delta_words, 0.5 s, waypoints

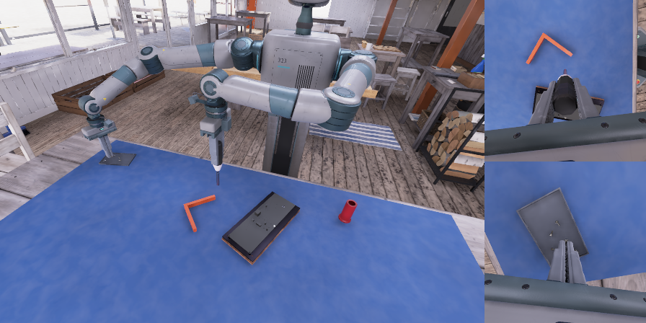R -631 689 923, 1 100 0, -59 0 -80, 2. L -66 478 642, 0 100 0, 35 0 94, 32. Base. Camera 726, 3 61 79, 100 -4 0

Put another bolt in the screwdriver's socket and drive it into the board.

R right 161 up 28 near 79 tipnear 13 ccw 3 tipright 25 open 3 L up 1 tipaway 0 close 10 B500500500
